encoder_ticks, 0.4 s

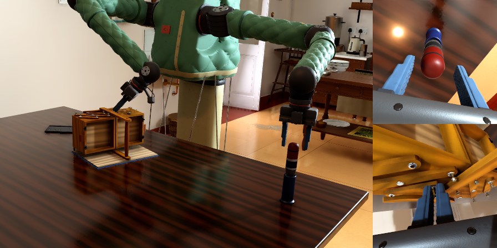R joints 100 -5 -122 96 -100 93 -19, 686 152 180, 36 -53 -77, 86 51 5, 6. L joints 69 83 -79 71 91 -79 3, 650 925 202, 0 0 -100, -26 97 0, 59. Torso joints 750. Camera 1955 1449 631, -78 -57 -27, -60 80 5
3191,1994,658,3139,908,3100,1826,6,2830,2993,1154,2856,3078,1146,2080,59,750

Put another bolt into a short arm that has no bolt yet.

3190,1994,658,3139,907,3100,1828,0,2830,2993,1154,2857,3078,1147,2080,59,750
